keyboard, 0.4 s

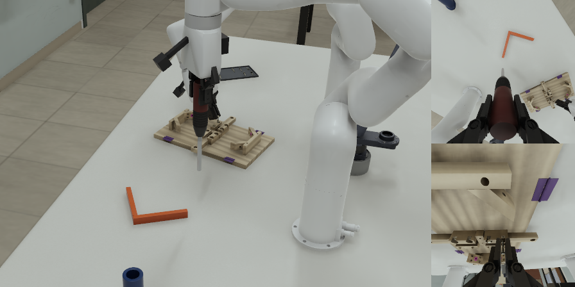R 23 828 1584, 40 89 -21, 50 -2 86, 6. L -10 560 1167, 0 100 0, -50 0 87, 34. Camera 896, 2 51 86, 100 -4 0

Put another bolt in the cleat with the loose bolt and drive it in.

R> f7 x6 L> x34
